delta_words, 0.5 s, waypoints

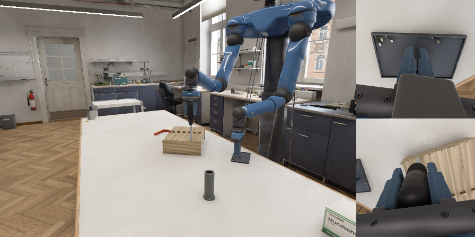R 65 242 1159, -5 98 -18, -94 1 34, 37. L 329 467 1118, 1 100 1, 51 -1 86, 8. Base. Camera 501, 0 23 97, 100 2 0

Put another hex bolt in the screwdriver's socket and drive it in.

R right 1 away 1 tipaway 0 close 9 L right 0 tipaway 0 open 1 B499500500
